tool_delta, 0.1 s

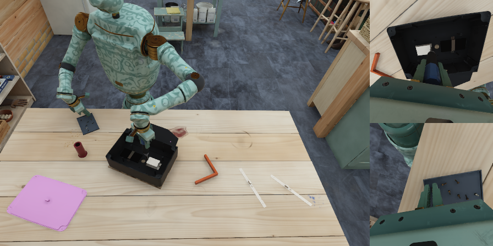R -553 1052 958, 27 94 18, 56 0 -83, 7. L -152 895 632, 0 100 0, -73 0 69, 27. Base. Camera 1083, 3 76 65, 100 -4 0

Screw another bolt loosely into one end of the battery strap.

R497499510500499499501 L500500498500500500473 B500500500
